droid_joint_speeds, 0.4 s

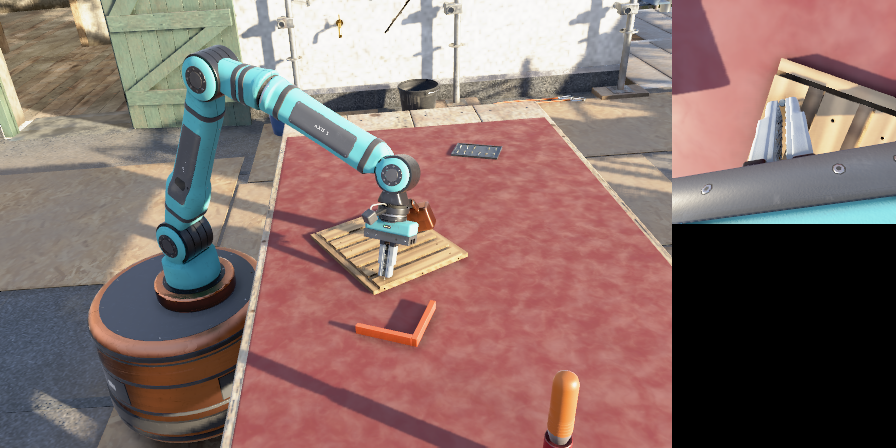R joints 34 20 93 -22 67 -85, 662 -496 35, -18 -31 -93, -87 49 1, 6. Base. Camera 611 -1668 832, -4 87 -49, 100 0 -8

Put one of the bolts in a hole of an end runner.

[-0.01, 0.00, 0.02, -0.04, -0.01, 0.04, 1.00, 0.000, 0.000, 0.000]
